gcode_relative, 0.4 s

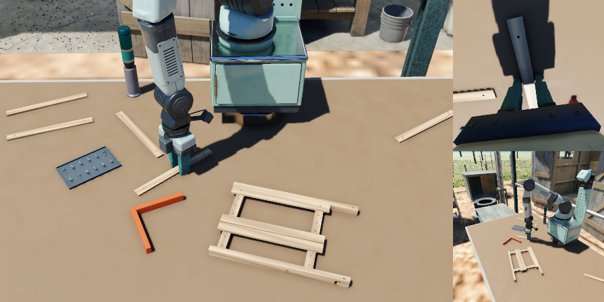R 267 -211 12, 0 0 -100, 76 65 0, 28. Camera 1209 -91 915, -74 0 -67, 1 100 0

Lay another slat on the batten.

G91 G1 X0.0 Y-0.9 Z4.6 A-0.1 B0.0 C0.2 S28.2
